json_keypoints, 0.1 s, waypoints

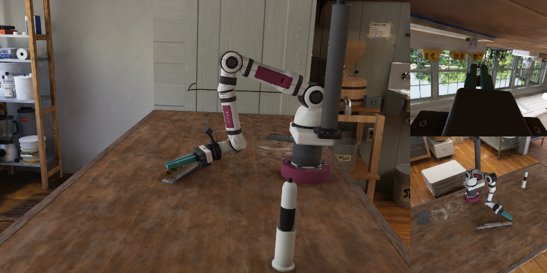R 466 132 58, 89 40 -24, -41 91 0, 6. Camera 251 1308 470, 8 -96 -25, -100 -9 2
{"arm": {"points": [359.3, 84.2, 86.6, 471.1, 119.6, 58.0, 460.4, 143.7, 58.0]}}

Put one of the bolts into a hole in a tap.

{"arm": {"points": [358.8, 85.9, 78.9, 470.5, 121.5, 50.3, 460.0, 145.2, 50.3]}}
